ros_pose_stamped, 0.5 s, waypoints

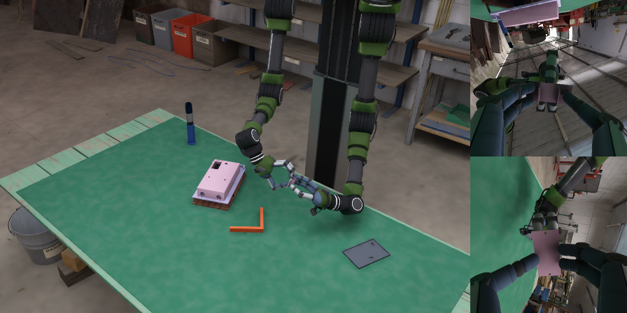R 464 158 193, -25 93 -28, -31 20 93, 25, tips 0 -21 129, 12 21 131, -12 21 131. L 460 172 187, 24 -93 29, 92 31 22, 43, tips 0 31 144, 12 -29 146, -12 -30 146. Base. Camera 1633 961 1231, -61 -57 -55, -68 73 -1
right_pose: {position: {x: 0.4640, y: 0.1576, z: 0.1935}, orientation: {x: 0.204, y: -0.773, z: -0.600, w: 0.006}}
right_gripper: {position: 0.0248}
right_thumb: {thumb_x: 0.0000, thumb_y: -0.0209, thumb_z: 0.1289}
right_index: {index_x: 0.0115, index_y: 0.0210, index_z: 0.1306}
right_middle: {middle_x: -0.0115, middle_y: 0.0210, middle_z: 0.1306}
left_pose: {position: {x: 0.4603, y: 0.1724, z: 0.1868}, orientation: {x: 0.417, y: 0.426, z: -0.413, w: 0.688}}
left_gripper: {position: 0.0430}
left_thumb: {thumb_x: 0.0000, thumb_y: 0.0306, thumb_z: 0.1444}
left_index: {index_x: 0.0115, index_y: -0.0292, index_z: 0.1460}
left_middle: {middle_x: -0.0115, middle_y: -0.0299, middle_z: 0.1463}
base: {forward: 0.0000, left: 0.0000, turn_left: 0.000}

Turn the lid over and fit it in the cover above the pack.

right_pose: {position: {x: 0.4683, y: 0.1426, z: 0.1968}, orientation: {x: 0.204, y: -0.775, z: -0.598, w: 0.006}}
right_gripper: {position: 0.0100}
right_thumb: {thumb_x: 0.0000, thumb_y: -0.0128, thumb_z: 0.1250}
right_index: {index_x: 0.0115, index_y: 0.0141, index_z: 0.1276}
right_middle: {middle_x: -0.0115, middle_y: 0.0141, middle_z: 0.1276}
left_pose: {position: {x: 0.4566, y: 0.1866, z: 0.1821}, orientation: {x: 0.425, y: 0.430, z: -0.410, w: 0.683}}
left_gripper: {position: 0.0483}
left_thumb: {thumb_x: 0.0000, thumb_y: 0.0325, thumb_z: 0.1451}
left_index: {index_x: 0.0115, index_y: -0.0323, index_z: 0.1470}
left_middle: {middle_x: -0.0115, middle_y: -0.0314, middle_z: 0.1462}
base: {forward: 0.0000, left: 0.0001, turn_left: 0.000}
